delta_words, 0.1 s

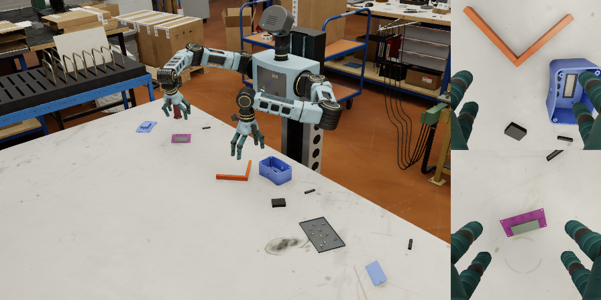R -268 769 1665, 8 95 32, 93 4 -36, 81, tips 19 -50 131, 19 47 132, -19 47 132, -19 -47 132. L 42 789 1331, 0 100 0, 79 0 61, 105, tips 19 60 131, 19 -61 131, -19 -60 131, -19 60 131. Base. Camera 929, -3 51 86, 100 6 0

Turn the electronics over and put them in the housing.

R left 4 down 51 away 6 tipaway 7 ccw 13 tipright 4 open 8t500497499i500506499m500506499r500494499 L right 0 close 1t500500500i500500500m500500500r500500500 B500500500
